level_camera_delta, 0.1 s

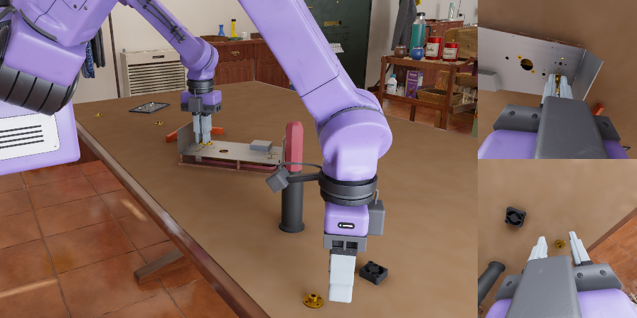R 129 352 479, 0 100 0, -21 0 -98, 46. L -100 338 1070, 0 100 0, -94 0 33, 10. Base. Camera 1155, -1 35 94, 100 2 0

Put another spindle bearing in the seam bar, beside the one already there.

R500500500 L500503499500500500490
